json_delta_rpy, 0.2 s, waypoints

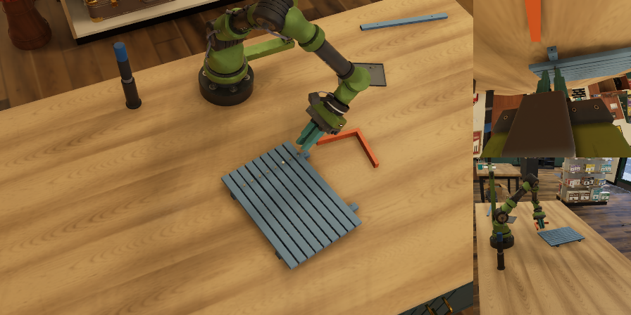R 329 96 58, 12 -65 -75, 98 19 -1, 12. Camera 1026 -385 1171, -53 22 -82, 38 92 -1

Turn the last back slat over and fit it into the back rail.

{"arm": {"position": {"x": -21.2, "y": 23.7, "z": 13.3}, "rotation": {"roll": -1.1, "pitch": -0.1, "yaw": 0.3}, "grip": 0.41}}
